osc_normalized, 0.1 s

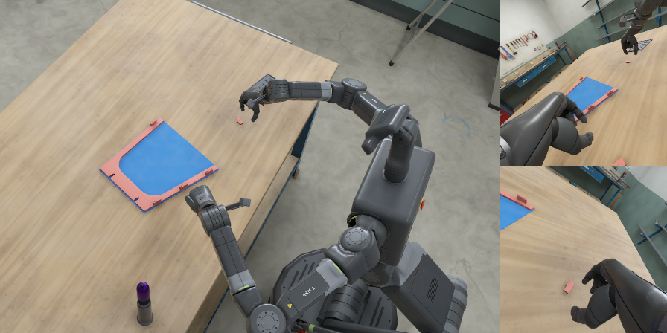R 601 -252 58, -1 6 -100, 90 -44 -4, 29, tips 15 16 124, 15 78 126, 6 43 74, -10 41 66, -21 39 59. L 527 223 140, 6 -27 -96, -79 57 -21, 9, tips 15 -30 124, 15 -64 125, 7 -44 74, -10 -40 66, -21 -39 60. Base. Camera 157 1080 1631, 17 -57 -80, -89 -43 12

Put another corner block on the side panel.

[0.030, 0.009, -0.029, -0.011, 0.006, -0.046, 0.40, 0.000, 0.000, 0.000, 0.000, 0.000, 0.000, 0.000, 0.000, 0.000, 0.000, 0.000, 0.000, 0.000, 0.000, 0.000, -0.092, 0.070, 0.063, -0.045, -0.015, -0.038, 0.83, 0.000, 0.000, 0.000, 0.000, 0.000, 0.000, 0.000, 0.000, 0.000, 0.000, 0.000, 0.000, 0.000, 0.000, 0.000, 0.000, 0.000, 0.000]
